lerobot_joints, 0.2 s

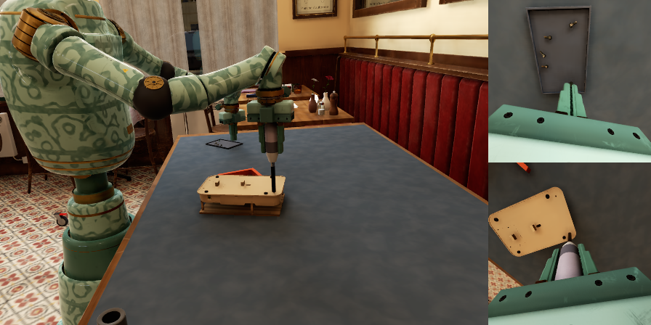R joints 63 25 -49 72 99 -127 7, 566 -226 187, 0 1 -100, 94 -34 0, 33. L joints 43 53 -50 62 92 -86 -32, 466 495 36, 0 0 -100, 86 51 0, 2. Torso joints 374. Base. Camera 474 -1170 465, 2 95 -31, 100 -4 -6
{"right_j1.pos": 62.9, "right_j2.pos": 25.5, "right_j3.pos": -49.1, "right_j4.pos": 71.6, "right_j5.pos": 98.8, "right_j6.pos": -126.8, "right_j7.pos": 6.7, "right_grip.pos": 30, "left_j1.pos": 42.9, "left_j2.pos": 53.0, "left_j3.pos": -49.6, "left_j4.pos": 62.1, "left_j5.pos": 91.5, "left_j6.pos": -86.4, "left_j7.pos": -32.3, "left_grip.pos": 2, "t1.pos": 373.9, "forward.pos": 0.0, "left.pos": 0.0, "turn_left.pos": 0.0}

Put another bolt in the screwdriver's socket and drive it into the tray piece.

{"right_j1.pos": 62.4, "right_j2.pos": 25.1, "right_j3.pos": -49.0, "right_j4.pos": 70.7, "right_j5.pos": 97.7, "right_j6.pos": -125.9, "right_j7.pos": 5.5, "right_grip.pos": 21, "left_j1.pos": 43.0, "left_j2.pos": 52.8, "left_j3.pos": -49.7, "left_j4.pos": 61.9, "left_j5.pos": 91.5, "left_j6.pos": -86.5, "left_j7.pos": -32.3, "left_grip.pos": 0, "t1.pos": 373.9, "forward.pos": 0.1, "left.pos": 0.2, "turn_left.pos": 0.0}
